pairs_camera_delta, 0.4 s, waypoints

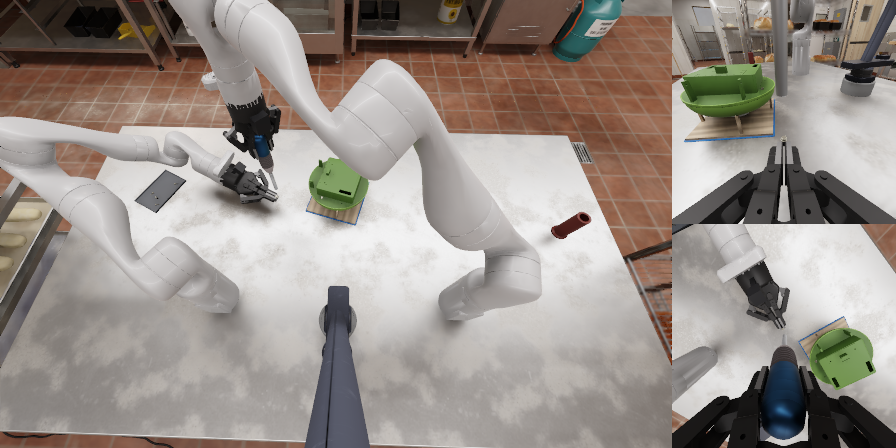R -177 -184 654, 0 45 89, 75 -59 29, 34. L -207 -90 869, 89 44 9, -37 84 -40, 2. Camera 805, 0 -44 -90

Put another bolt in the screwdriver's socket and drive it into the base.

R: position x=-6 y=+11 z=+23 rotation rx=+0.0 ry=-0.2 rz=+1.1 grip=-34 | L: position x=+0 y=+0 z=+0 rotation rx=+0.0 ry=+0.0 rz=-0.1 grip=-2
